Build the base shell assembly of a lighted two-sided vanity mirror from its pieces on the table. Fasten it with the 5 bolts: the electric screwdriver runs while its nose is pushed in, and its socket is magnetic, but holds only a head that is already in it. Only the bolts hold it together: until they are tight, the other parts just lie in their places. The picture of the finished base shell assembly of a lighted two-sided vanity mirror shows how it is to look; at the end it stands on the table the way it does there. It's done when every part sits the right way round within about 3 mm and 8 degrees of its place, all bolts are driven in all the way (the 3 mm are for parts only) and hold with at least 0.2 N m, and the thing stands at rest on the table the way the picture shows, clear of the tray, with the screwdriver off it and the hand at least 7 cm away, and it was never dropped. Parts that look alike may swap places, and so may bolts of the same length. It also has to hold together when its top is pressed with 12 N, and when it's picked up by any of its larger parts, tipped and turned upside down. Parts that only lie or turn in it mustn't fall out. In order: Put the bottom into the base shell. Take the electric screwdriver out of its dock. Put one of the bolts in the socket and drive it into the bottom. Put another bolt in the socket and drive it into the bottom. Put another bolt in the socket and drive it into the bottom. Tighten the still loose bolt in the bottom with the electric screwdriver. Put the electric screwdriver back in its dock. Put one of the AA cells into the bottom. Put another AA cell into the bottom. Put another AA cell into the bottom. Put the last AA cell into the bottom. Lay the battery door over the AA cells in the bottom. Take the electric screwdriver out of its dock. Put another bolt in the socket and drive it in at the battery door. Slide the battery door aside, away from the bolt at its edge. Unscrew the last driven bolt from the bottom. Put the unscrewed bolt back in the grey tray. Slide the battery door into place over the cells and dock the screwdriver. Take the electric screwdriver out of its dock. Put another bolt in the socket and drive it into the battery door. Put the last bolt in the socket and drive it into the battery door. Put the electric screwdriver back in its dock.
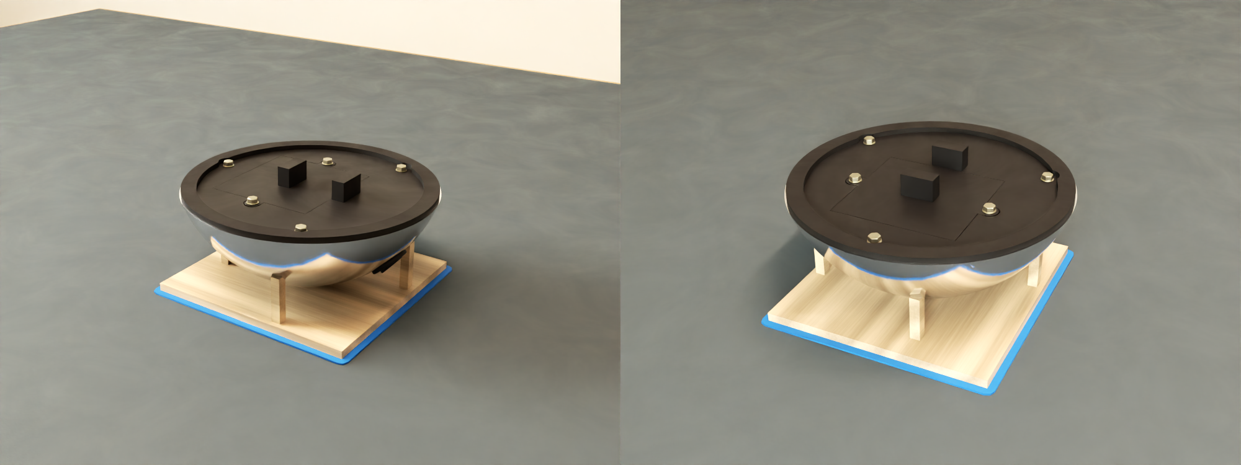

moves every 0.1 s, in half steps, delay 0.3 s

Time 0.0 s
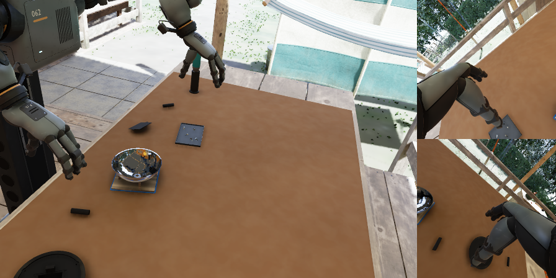C534 R429618390496600503595504469096t517487622i529606624m506607625r482607621e337517422 L499607487503600501404503528096t517513622i529394623m506393625r482393621e461556584

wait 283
R500504500 L500504500
R500516500e500516500 L500516500e500516500
R500532500e501532502 L500532500e500534500
R500544500e499546504 L500544500e500546500
R500550500e499552503 L500550500e500552500
R500552500e499556503 L500554500e500554500
R500548500e499552504 L500548500e498548501
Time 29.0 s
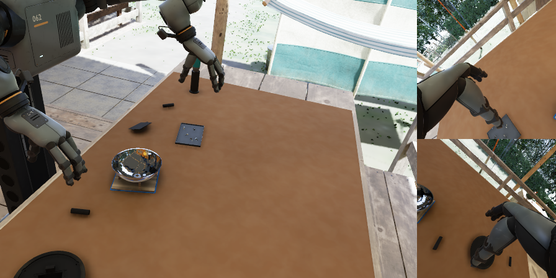C534 R429623390496600503595505469096t517487622i529606624m506607625r482607621e337521422 L499612487503600501404503528096t517513622i529394623m506393625r482393621e461560584

R500536500e501542508 L500534500e498536501
R501518502 L500518500
hold
hold
hold
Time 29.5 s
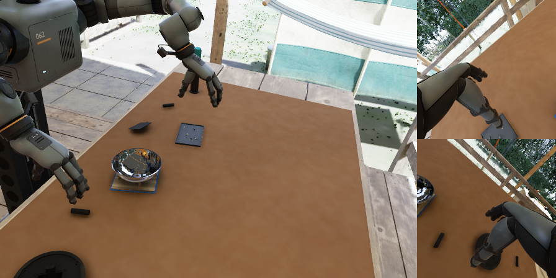C534 R429635390496600503595505469096t517487622i529606624m506607625r482607621e337533422 L500625487503600501404503528096t517513622i529394623m506393625r482393621e461573584

hold
hold
hold
hold
hold
hold
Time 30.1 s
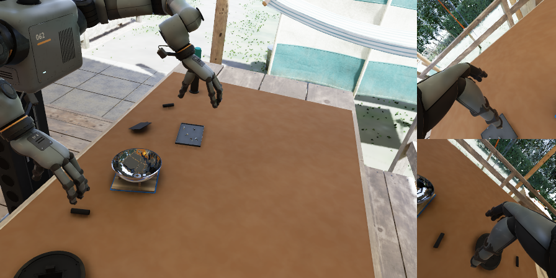C534 R429635390496600503595505469096t517487622i529606624m506607625r482607621e337534422 L500625487503600501404503528096t517513622i529394623m506393625r482393621e461573584

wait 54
Rm500496500
Rm500476498r501485501
Rm500450481r504457493
Ri500499500m500445457r505438466
Rm500465457r503451449
Rm500487473r501477458
Rm500497492
Rm500499495r500500492
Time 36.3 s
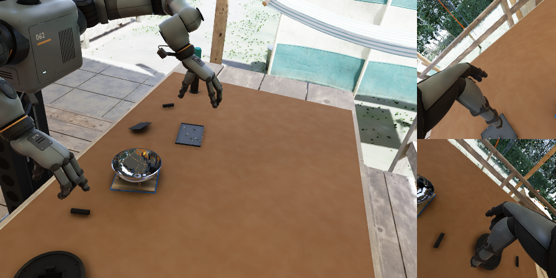C534 R429635390496600503595505469077t517487622i529606624m506557605r486562612e338534422 L500625487503600501404503528096t517513622i529394623m506393625r482393621e461573584

hold
Rm500500497r500501497
hold
hold
hold
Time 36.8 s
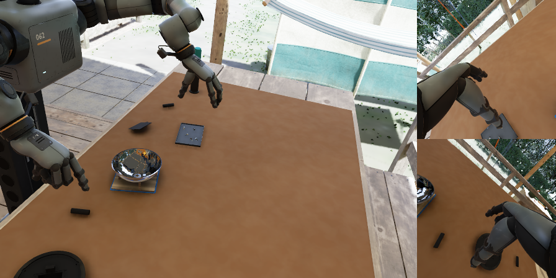C534 R429635390496600503595504469071t517487622i529605624m506544576r487540568e337534422 L500625487503600501404503528096t517513622i529394623m506393625r482393621e461573584

hold
Rt500502501i500499501
R497498499501494496500
R497498497501488491500t500503501i499492502
R495500493502482489500t500503501i499492501
R494502489504478488500t500507501i499491500
R495504487503474486500t500511501i499490500
R495508485501472485500t500513500i499489500
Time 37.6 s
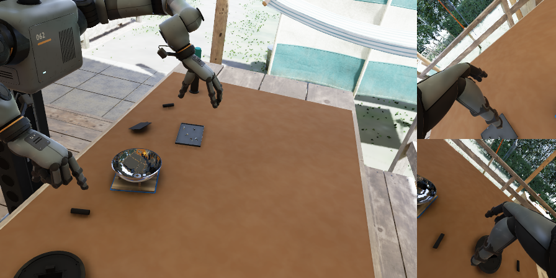C534 R429635390500600503597501475066t517490623i528600625m506544575r487540567e334537420 L500625487503600500404503528096t517513622i529394623m506393625r482393621e461573584

R496510482501468485500t500511500i499488500
R495512480499466485500t500510500i499489500
R497514480497466486500t500511500i499489500
R499514479498468488500t500510500i499488500e506538475
R500516477499466490500t500509500i499487500
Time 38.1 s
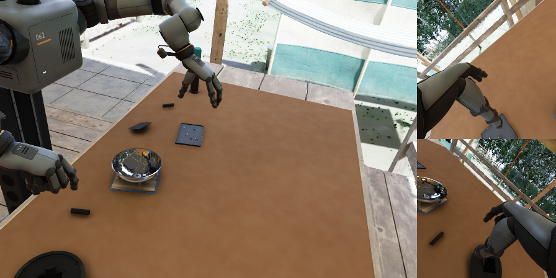C534 R428636386513599507599486505039t517507624i527581625m506544575r487540567e324552411 L499625487503600500404503528096t517513622i529394623m506393625r482393621e461573584

R503518478497466491500t500508500i500494500
R505520477495466493500t500508500i500495500
R505520477494464496500t500509500
R507520478492464496500t500507498i499489497m500500499r500500499
R510520480493466498500t501519494i498479492m500500497r500500497
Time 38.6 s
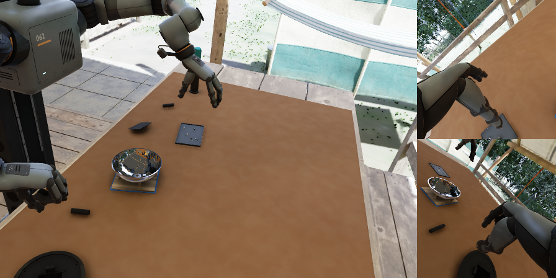C534 R428640382520598509592478533020t517519624i525568625m506544575r487540567e327559405 L500625487503600501404503528096t517513622i529394623m506393625r482393621e461574584

R510522480494466500500t502525491i498474488
R512524481494464502500t502517495i499486494m500500497r500500497
R514524480495464504500t499490504i501517506m500500502r500500502
R515526482494464506500m500500503r500500503
R515526482492466507500
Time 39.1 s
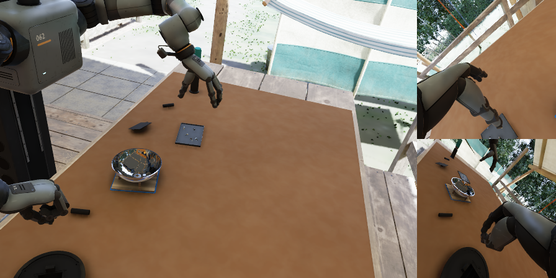C534 R429646376519598510575479563000t517538619i524548619m506544572r487540564e338568397 L500625487503600501404503528096t517513622i529394623m506393625r482393621e461574584

R517526483494466508500
R518524485495466510500
R517524488495468510500
R516524490495472510500
R512522492498476511500
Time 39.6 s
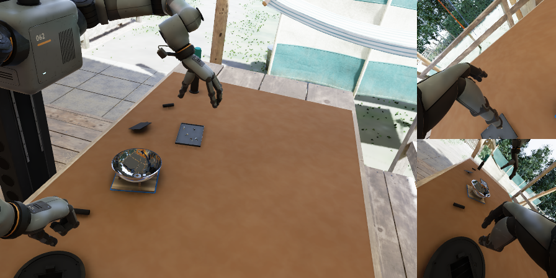C534 R433653372510599510550486585010t517528624i525565625m506544575r487540567e353580391 L499625487503600501404503528096t517513622i529394623m506393625r482393621e461574584

R509518495497480510500
R506516498497484510500
R506512498498486507500
R504508499499490504500
R500506500
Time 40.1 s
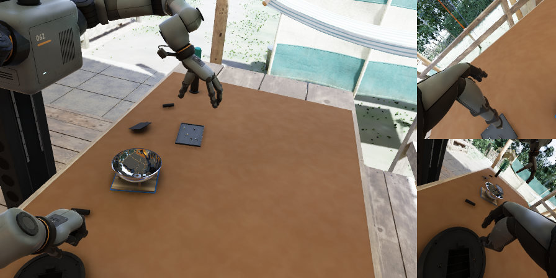C534 R435660369498600508530493595010t516528624i525565625m506544575r487540567e370590391 L500625487503600501404503528096t517513622i529394623m506393625r482393621e461574584

hold
hold
hold
hold
hold
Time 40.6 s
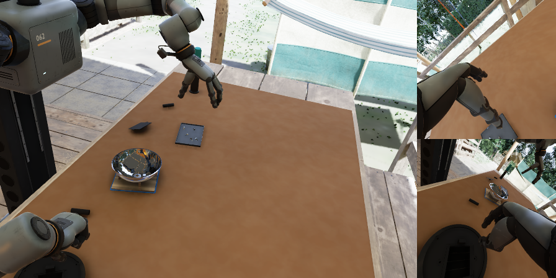C534 R435661369495600508524494597010t516528624i525565625m506544575r487540567e375593392 L500625487503600501404503528096t517513622i529394623m506393625r482393621e461574584

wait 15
R495504498
R481514490
R471520485
R469522484
R474522486
R480520492
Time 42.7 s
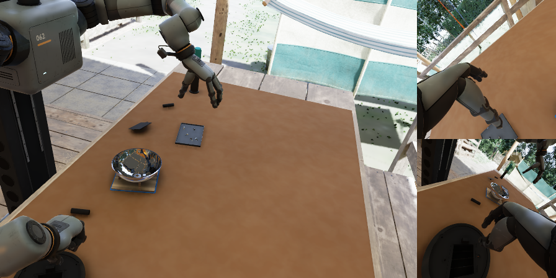C534 R433663368495600508525494597010t516528624i525565625m506544575r487540567e374594392 L500625487503600501404503528096t517513622i529394623m506393625r482393621e461574584

R488516496t500501500i500499500
R489516498
R491512499
R496506499
hold
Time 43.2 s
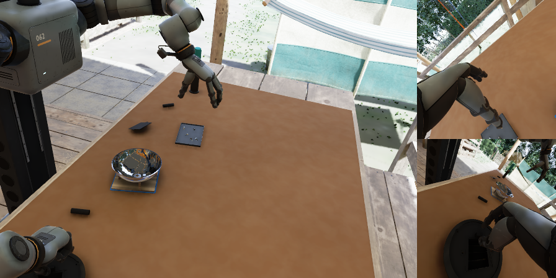C534 R427669365495600508525494597010t516528624i525565625m506544575r487540567e373596392 L500625487503600501404503528096t517513622i529394623m506393625r482393621e461574584

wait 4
Rt500501500
R501504502i500499500
R501508502t500501500
R498512501t501505499i500496499
R498510501t501510497i499490497m500500497r500500497
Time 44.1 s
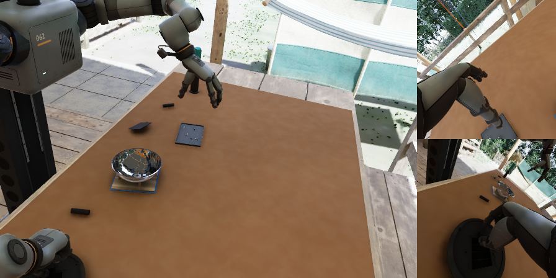C534 R426670365495600508525494597008t517529624i525564625m506544575r487540567e372597392 L500625487503600501404503528096t517513622i529394623m506393625r482393621e461574584

Rt500499500i500500501m500499500r500499500
R500500500t499496501i500503501m500500501r500500501
hold
hold
hold
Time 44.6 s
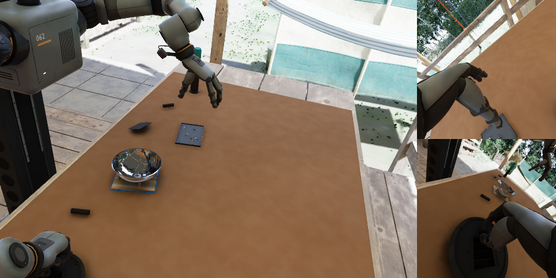C534 R426672365495600508525494597001t517533623i525559624m506543574r487540566e373598392 L500625487503600501404503528096t517513622i529394623m506393625r482393621e461574584

hold
Rt500501500
R500500500t500506500i499496500
hold
Rt500505500i499496500
Rt500505500i499495500
Rt500505500
Rt500503500
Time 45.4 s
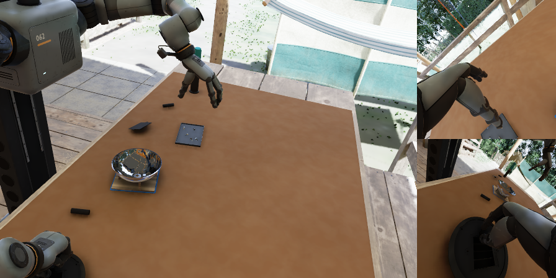C534 R426672365495600508525494597000t516535624i525559625m506544575r487540567e373598392 L500625487503600501404503528096t517513622i529394623m506393625r482393621e461574584

Rt501506498i499494498m500500499r500500499
Rt502511496i499489495m500500497r500500497
Rt503515494i499485493
Rt502515494m500500497r500500497
Rt503516495i499485494m500500497r500500497
Rt503515495m500500497r500500497
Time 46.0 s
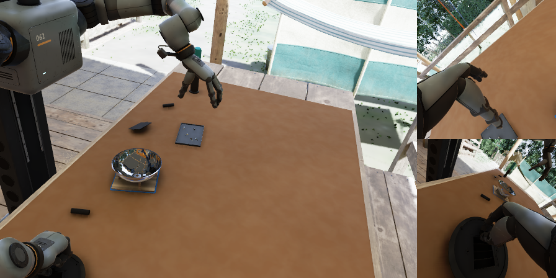C534 R426672365495600508525494597000t516538624i524556625m506544573r487540565e373598392 L500625487503600501404503528096t517513622i529394623m506393625r482393621e461574584

Rm500500497r500500497
Rm500500497r500500497
Rm500500497
Rm500500497r500501497
Rm500500497
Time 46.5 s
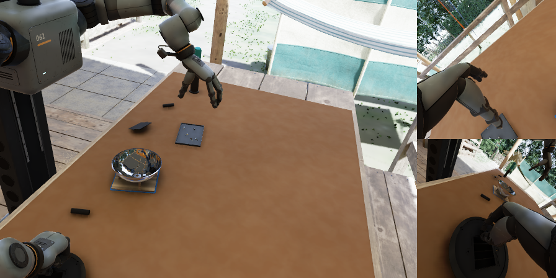C534 R426672365495600508525494597000t516539623i524555625m506544569r487540561e373599392 L500625487503600501404503528096t517513622i529394623m506393625r482393621e461574584

Rm500500497
Rm500501498r500501499
hold
Rr500501499
hold
hold
